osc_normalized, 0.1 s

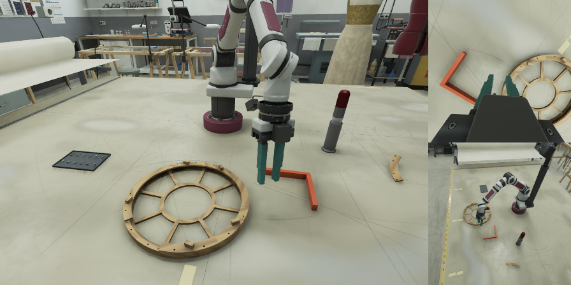R 461 178 96, 15 2 -99, 51 -86 5, 27. Camera 882 136 418, -85 -17 -49, -19 98 -1

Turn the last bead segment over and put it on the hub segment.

[-0.057, 0.135, 0.000, 0.029, -0.003, -0.081, 0.32]
